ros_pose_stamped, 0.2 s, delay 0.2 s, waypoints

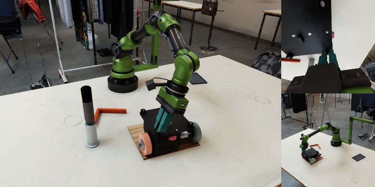R 537 -100 122, 0 -34 -94, 100 -3 1, 11. Camera 999 -427 557, -77 42 -49, 47 88 2
pose: {position: {x: 0.5366, y: -0.1001, z: 0.1215}, orientation: {x: 0.708, y: 0.685, z: -0.121, w: 0.122}}
gripper: {position: 0.0110}

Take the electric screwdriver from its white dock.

pose: {position: {x: 0.5339, y: -0.0985, z: 0.1424}, orientation: {x: 0.708, y: 0.685, z: -0.121, w: 0.122}}
gripper: {position: 0.0150}
